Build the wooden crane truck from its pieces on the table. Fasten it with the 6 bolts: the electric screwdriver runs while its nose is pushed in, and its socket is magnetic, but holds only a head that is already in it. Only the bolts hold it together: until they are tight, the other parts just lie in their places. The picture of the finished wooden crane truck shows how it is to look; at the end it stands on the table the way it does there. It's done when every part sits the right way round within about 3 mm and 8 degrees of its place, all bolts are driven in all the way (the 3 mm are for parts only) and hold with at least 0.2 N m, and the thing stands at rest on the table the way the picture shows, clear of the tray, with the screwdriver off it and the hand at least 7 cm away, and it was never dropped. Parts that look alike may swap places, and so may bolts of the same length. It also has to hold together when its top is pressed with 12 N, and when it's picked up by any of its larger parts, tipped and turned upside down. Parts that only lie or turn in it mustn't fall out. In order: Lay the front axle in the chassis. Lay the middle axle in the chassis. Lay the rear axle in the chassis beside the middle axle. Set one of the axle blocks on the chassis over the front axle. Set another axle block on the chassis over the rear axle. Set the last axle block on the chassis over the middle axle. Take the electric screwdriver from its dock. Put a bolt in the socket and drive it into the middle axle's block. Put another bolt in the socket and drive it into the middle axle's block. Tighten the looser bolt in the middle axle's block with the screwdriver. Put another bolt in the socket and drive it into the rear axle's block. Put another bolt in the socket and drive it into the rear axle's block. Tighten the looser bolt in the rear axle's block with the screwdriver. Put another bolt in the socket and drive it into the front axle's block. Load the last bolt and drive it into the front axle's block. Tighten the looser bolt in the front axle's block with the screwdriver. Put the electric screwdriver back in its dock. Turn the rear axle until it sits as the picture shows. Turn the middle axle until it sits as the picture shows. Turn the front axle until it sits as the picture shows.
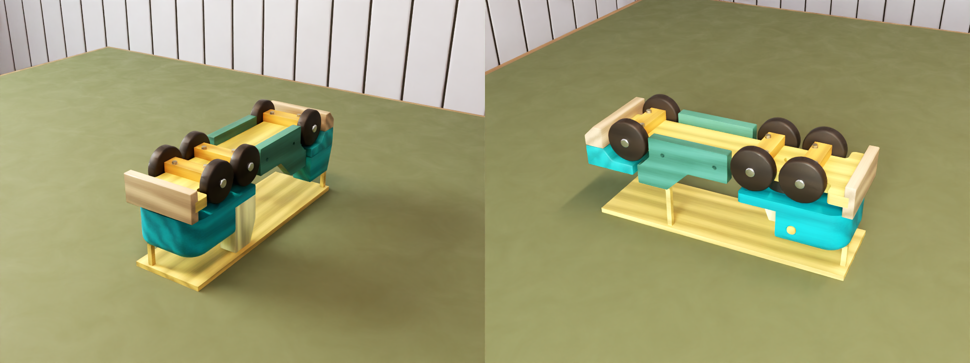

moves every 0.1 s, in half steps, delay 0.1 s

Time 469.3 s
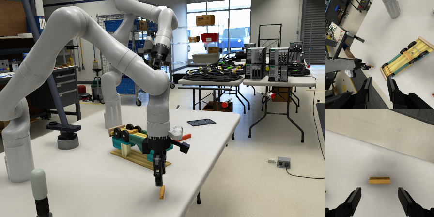C513 R494613469498600499487498401076e430486478 L486542551475578442479554582034e455455651

hold
hold
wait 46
R502502499
R502514499
R502528499
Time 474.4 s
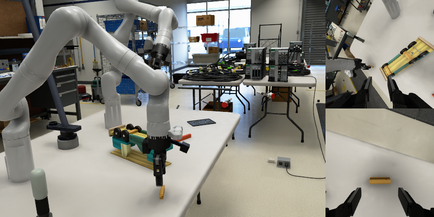C513 R494614469499600499487498401076e430486478 L486542551475578442479554582034e455455651

R500540500
R502542499
R500536500
R500528500
R500514500
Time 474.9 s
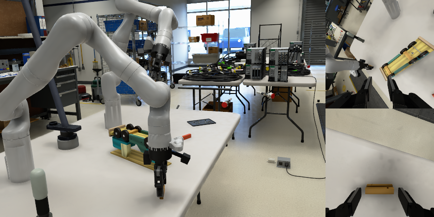C513 R494624469498600499487498401076e434491477 L486542551475578442479554582034e455455651

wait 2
R500500500
R500500500500500500460
R500500500500500500460
R500500500500500500460
R500500500500500500460
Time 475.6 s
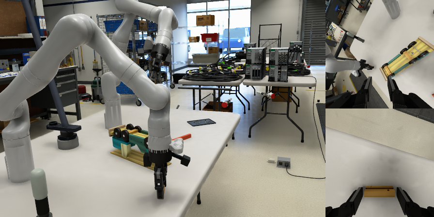C513 R494624469498600499487498401058e434491477 L486542551475578442479554582034e455455651

R500502500500500500490
R500502500500500500490
R500502500500500500490
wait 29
R500500500
R500488500
R500470500
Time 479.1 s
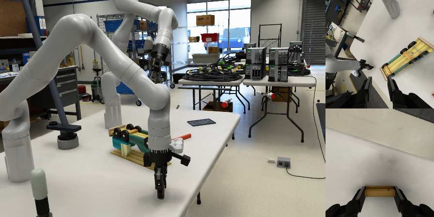C513 R494624469498600499487499401057e434491477 L486542551475578442479554582034e455455651

R503442503502504499500
R501422510505510503500
R501410521513524506500
R498408532522538509500
R496408539527546512500
